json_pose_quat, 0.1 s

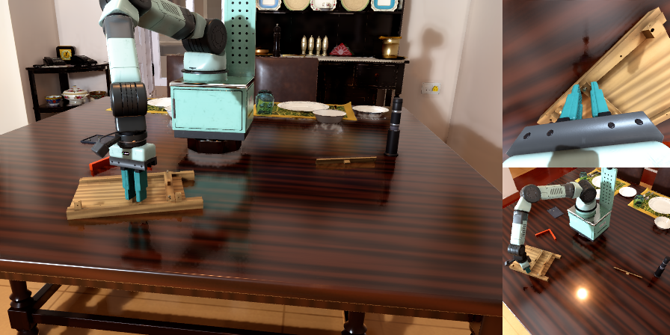R 569 -67 43, 0 -1 -100, -24 -97 1, 20. Camera 1436 313 429, -94 -12 -33, -13 99 1
{"arm": {"position": [0.569, -0.067, 0.043], "rotation": [0.004, 0.993, -0.121, -0.001], "gripper": 0.020}}

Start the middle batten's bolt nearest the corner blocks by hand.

{"arm": {"position": [0.569, -0.067, 0.040], "rotation": [0.004, 0.990, -0.143, -0.001], "gripper": 0.006}}
